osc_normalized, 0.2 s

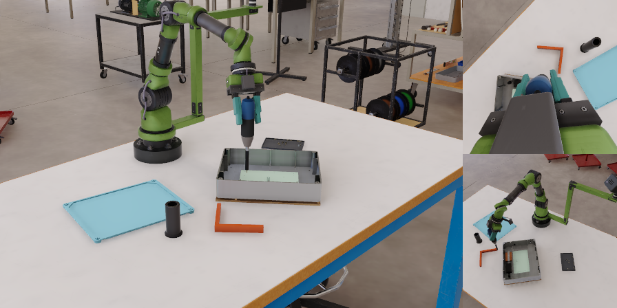R 501 -68 275, 39 -24 -89, -52 -85 1, 42. Camera 1523 -1155 803, -65 65 -39, 71 71 0

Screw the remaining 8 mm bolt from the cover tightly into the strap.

[0.008, 0.288, -0.001, -0.017, -0.004, 0.021, 0.97]
